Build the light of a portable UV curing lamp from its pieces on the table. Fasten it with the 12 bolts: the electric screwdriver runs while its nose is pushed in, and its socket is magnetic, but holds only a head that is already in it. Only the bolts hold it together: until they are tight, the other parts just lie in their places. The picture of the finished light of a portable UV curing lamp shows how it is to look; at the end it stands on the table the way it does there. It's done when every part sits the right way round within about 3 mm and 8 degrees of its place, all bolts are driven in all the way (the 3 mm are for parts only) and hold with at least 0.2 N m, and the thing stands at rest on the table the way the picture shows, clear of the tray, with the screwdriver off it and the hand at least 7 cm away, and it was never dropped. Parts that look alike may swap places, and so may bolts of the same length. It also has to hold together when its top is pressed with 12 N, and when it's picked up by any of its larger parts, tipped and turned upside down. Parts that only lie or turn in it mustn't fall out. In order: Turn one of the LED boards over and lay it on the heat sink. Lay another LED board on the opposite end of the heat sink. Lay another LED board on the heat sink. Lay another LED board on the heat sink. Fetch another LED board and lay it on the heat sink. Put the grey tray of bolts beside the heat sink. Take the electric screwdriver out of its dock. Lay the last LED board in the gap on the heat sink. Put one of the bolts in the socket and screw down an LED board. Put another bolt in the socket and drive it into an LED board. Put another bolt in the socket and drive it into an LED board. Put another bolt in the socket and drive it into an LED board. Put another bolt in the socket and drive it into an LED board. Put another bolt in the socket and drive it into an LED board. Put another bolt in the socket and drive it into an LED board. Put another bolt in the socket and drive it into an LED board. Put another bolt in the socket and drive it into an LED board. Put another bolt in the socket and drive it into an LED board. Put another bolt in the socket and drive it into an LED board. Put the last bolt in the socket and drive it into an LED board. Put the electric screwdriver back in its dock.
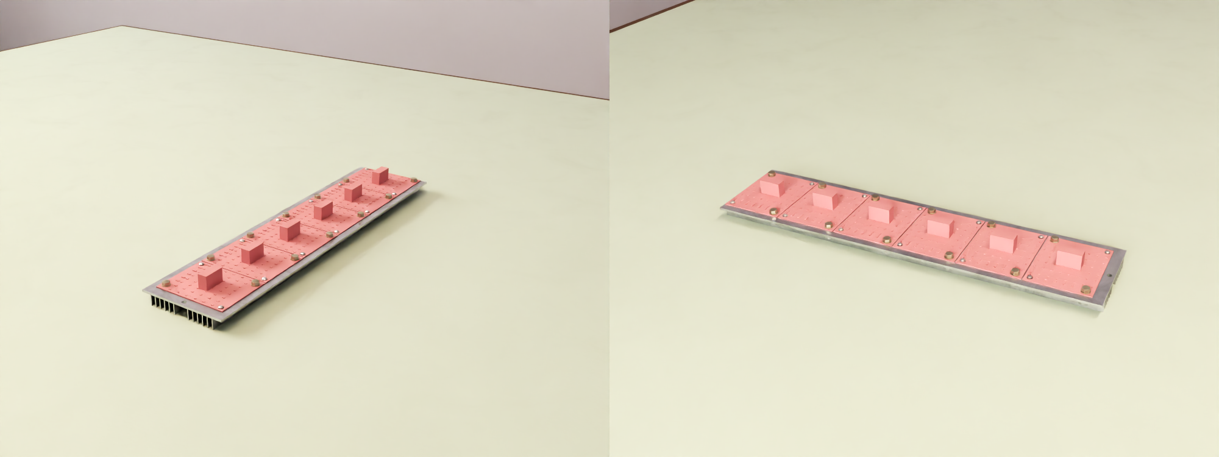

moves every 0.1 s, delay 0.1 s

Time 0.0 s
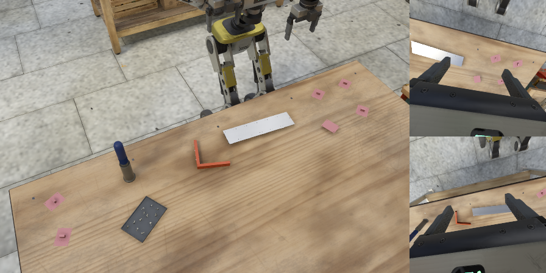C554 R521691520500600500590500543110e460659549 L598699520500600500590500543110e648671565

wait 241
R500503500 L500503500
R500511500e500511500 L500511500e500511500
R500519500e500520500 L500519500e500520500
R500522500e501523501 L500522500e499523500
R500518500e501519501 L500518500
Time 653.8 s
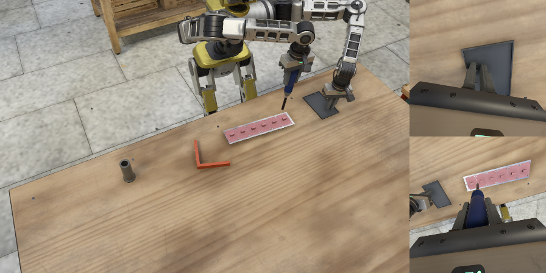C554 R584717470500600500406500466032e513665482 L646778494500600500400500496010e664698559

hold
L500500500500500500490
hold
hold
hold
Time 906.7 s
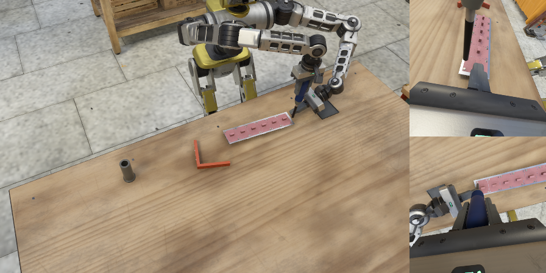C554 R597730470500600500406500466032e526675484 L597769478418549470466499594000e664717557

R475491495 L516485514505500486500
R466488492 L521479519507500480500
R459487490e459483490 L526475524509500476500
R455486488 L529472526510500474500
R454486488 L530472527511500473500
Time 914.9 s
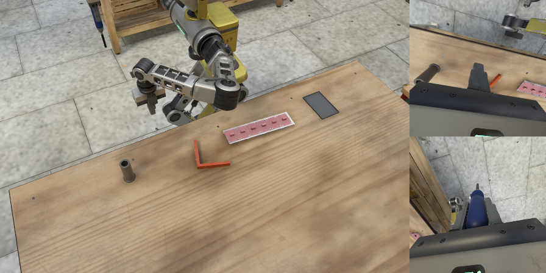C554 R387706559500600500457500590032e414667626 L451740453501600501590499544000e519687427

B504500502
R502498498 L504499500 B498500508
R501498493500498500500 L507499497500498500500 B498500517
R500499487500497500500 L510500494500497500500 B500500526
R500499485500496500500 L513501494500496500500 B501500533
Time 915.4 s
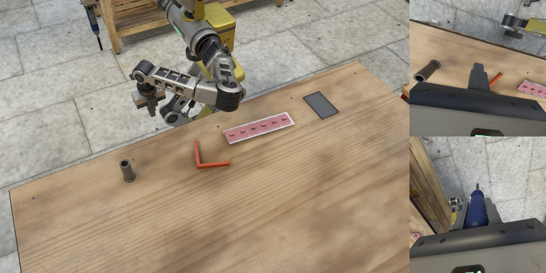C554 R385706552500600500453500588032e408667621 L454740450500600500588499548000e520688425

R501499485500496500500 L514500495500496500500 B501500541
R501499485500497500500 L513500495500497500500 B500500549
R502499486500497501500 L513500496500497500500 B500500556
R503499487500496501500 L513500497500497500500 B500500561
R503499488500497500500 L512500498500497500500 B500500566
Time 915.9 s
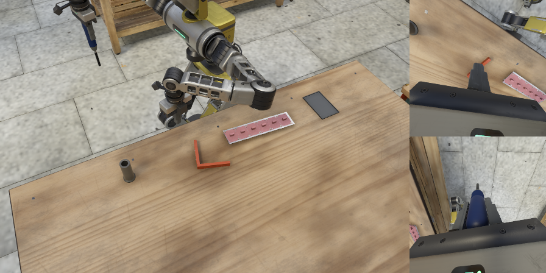C554 R388706524500600500433500574032e398666597 L480740442500600501574500568000e548692431

R504500490500498500500 L511500498500497500500 B500500572
R504499491499497500500 L510500499500497500500 B500500576
R504499492 L509500500 B500500579
R503499494500498500500 L507500501500498500500 B500500581
R503499496 L505499501 B500500582
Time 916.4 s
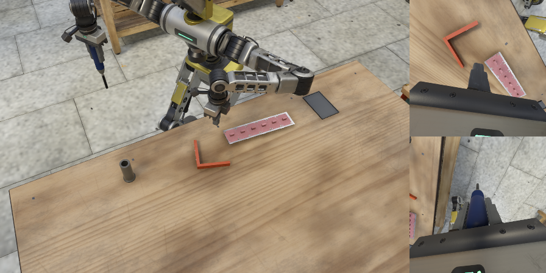C554 R403706489500600500412500548032e391665563 L517740441500600501548500588000e584696451

R502499498 L503500501 B500500583
R501499499 L502500501500500499500 B500500582
B500500581
R500499501 L499500500 B500500579
R498499502 L497500499 B500500576
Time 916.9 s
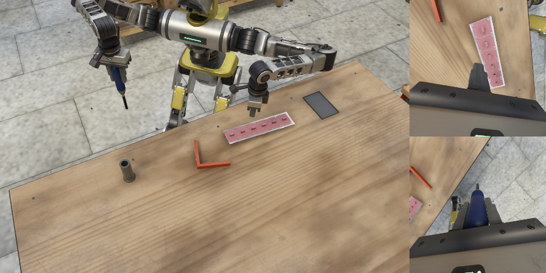C554 R428706461500600500402500518032e394665527 L552740451500600501517499598000e612698482

R496499503500501500500 L496500498500501500500 B500500572
R494499504 L495500497500502500500 B500500568
R494499504500502500500 L494500496500502500500 B500500562
R492499505500503500500 L493499495500502500500 B500500556
R490499505500503500500 L492499494500502500500 B500500549
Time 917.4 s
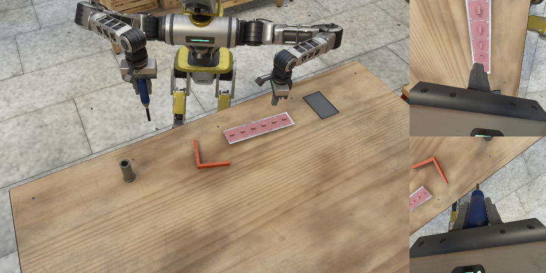C554 R451706447500600500400500495032e402665501 L573740466500600501494499600000e625696512

R489499505500502500500 L491500493500503500500 B500500542
R489499505500503500500 L491500492500503500500 B500500535
R488499505500504500500 L491500491500503500500 B500500527
R487499505500503500500 L490500490500504500500 B500500518
R485499506500503499500 L489500490500504500500 B500500509
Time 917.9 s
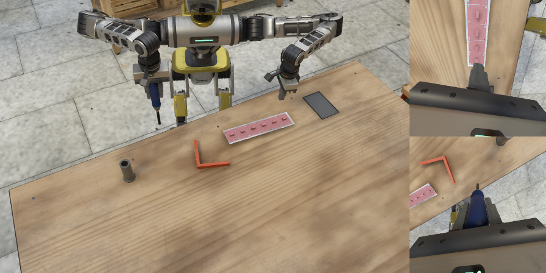C554 R460706443500600500401500487032e406666489 L580740472500600501486499599000e628692525

R485499506500504500500e488500510 L489500490500504500500
R487499505500504500500 L491500491500503500500
R492498504 L494500494499502500500
R496499502500501500500 L497500497
L499500499500501500500
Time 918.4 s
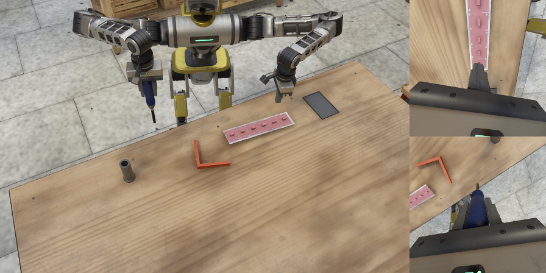C554 R454706446500600500400500492032e402667492 L576740468500600500491500600000e626688520

hold
hold
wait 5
R500499499
R497499495
R493499489
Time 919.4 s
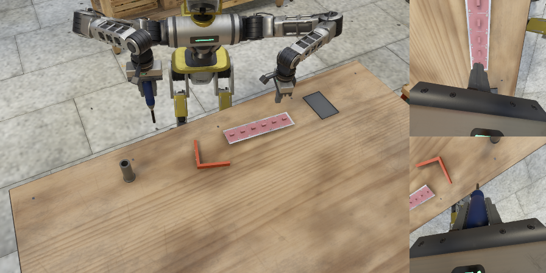C554 R454706445500600500400500492032e401667492 L576740468500600501492499600000e625688520

R487499480
R482499471
R478500463
R476502459
R476502459
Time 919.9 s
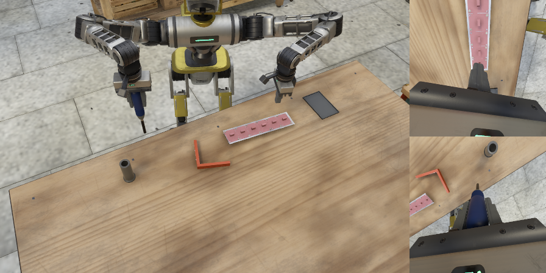C554 R445706431500600500400500492032e404669488 L576740468500600500491500600000e625688520

R478501461
R479502465
R481503470
R484503474
R487502478
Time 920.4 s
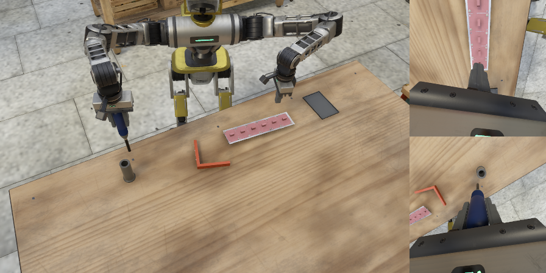C554 R433708412501600500400501492032e412673479 L576740468500600500491500600000e625688520

R490501484
R493500491
R497499496
hold
hold
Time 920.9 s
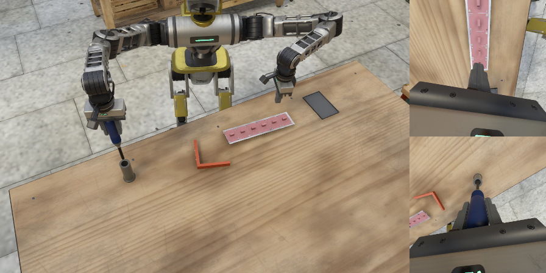C554 R429709406500600500400500492032e419675474 L576740468500600501491499600000e625688520

hold
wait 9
R500500500 L500500500500500500540
R500502500 L500500500500500500540
R499506500 L500500500500500500540
R499510500 L500500500500500500520
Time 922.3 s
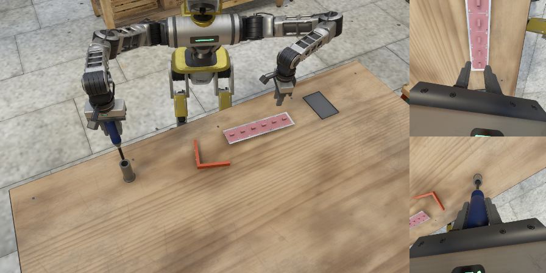C554 R429710406500600500400500492032e418675474 L576740468500600501491499600040e625688520

R500515500
R500521500
R500526499
R500530500e491508501
R500531500
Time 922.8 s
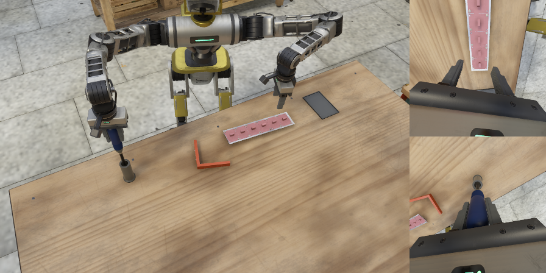C554 R429720406500600500400500492032e414679475 L576740468500600501491499600060e625688520

R500530500
R500528500
R500525500
R500520501
R500513501
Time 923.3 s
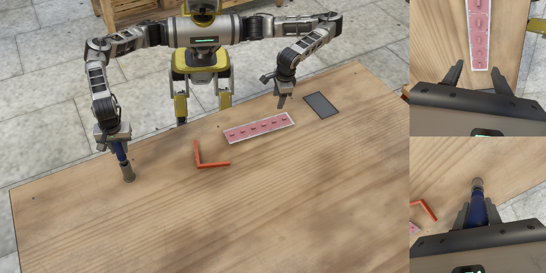C554 R429736406500600500400500492032e410685475 L576740468500600501491499600060e625688520

R500507500
R500504500
R500502500
hold
hold
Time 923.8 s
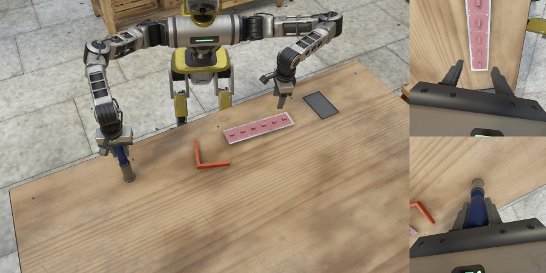C554 R429741406500600500400500492032e409687475 L576740468500600501491499600060e625688520

hold
hold
hold
R500500500500500501528
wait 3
R500500500
R500497500
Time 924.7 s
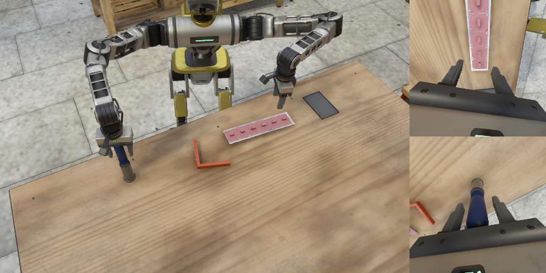C554 R429741406500600500400500492060e409686475 L576740468500600501491499600060e625688520

R500492500
R500485501
R501480501
R501475500
R501472500
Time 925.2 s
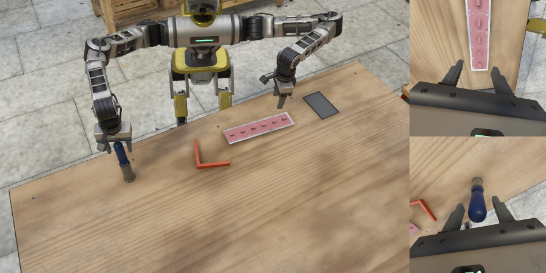C554 R429734406500600500400500492060e410684475 L576740468500600501491499600060e625688520

R500470500
R499470500
R499474500
R499478500
R500484500
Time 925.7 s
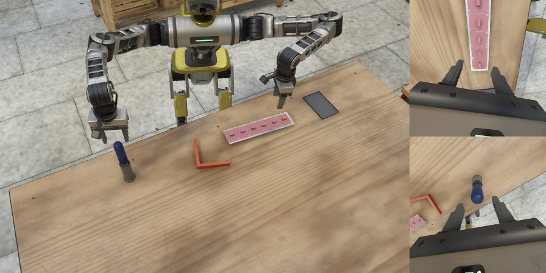C554 R429719406500600500400500492060e414679475 L576740468500600501491499600060e625688520

R501490500
R501495500
hold
hold
hold
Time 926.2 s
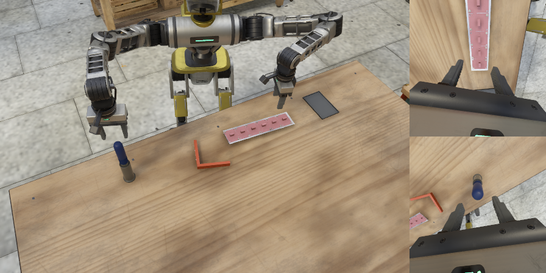C554 R429715406500600500400500492060e416677475 L576740468500600501492499600060e625688520

hold
hold
hold
hold
hold
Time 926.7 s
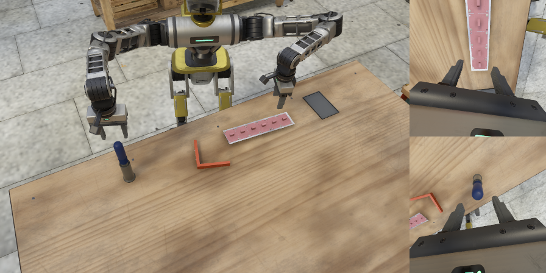C554 R429715406500600500400500492060e416677475 L576740468500600501491499600060e625688520

hold
hold
hold
hold
hold
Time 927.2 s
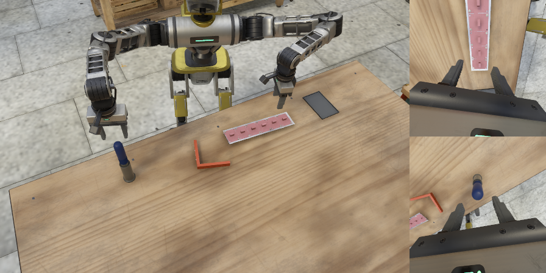C554 R429715406500600500400500492060e416677475 L576740468500600501491499600060e625688520

done
